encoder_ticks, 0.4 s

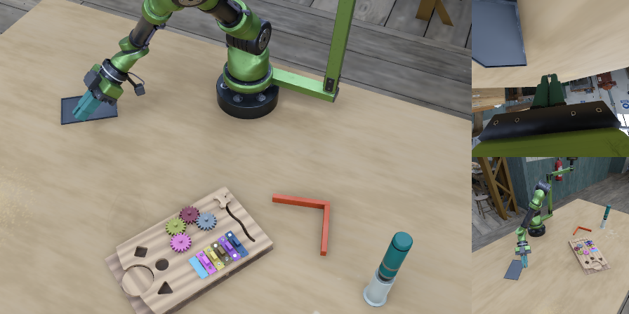R joints 6 37 -56 137 -31 -59 62, 293 -326 70, 64 -43 -64, 56 83 0, 6. Camera 936 397 993, -57 -26 -78, -42 91 0
2116,2466,1414,3608,1694,1379,2755,6

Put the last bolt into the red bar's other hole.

2080,2395,1416,3532,1286,1331,2915,0
